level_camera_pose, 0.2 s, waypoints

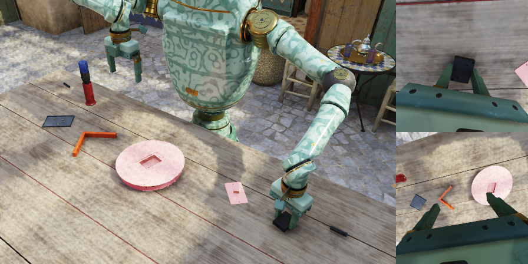R -240 543 1062, 0 100 0, 82 0 -57, 110. L 269 815 669, 0 100 -1, -64 1 77, 42. Base. Camera 836, 1 60 80, 100 -1 0
R440636516500600500582500443110 L567704417500600499436501577042 B500500500

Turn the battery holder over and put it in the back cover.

L568700417500600499436501577032
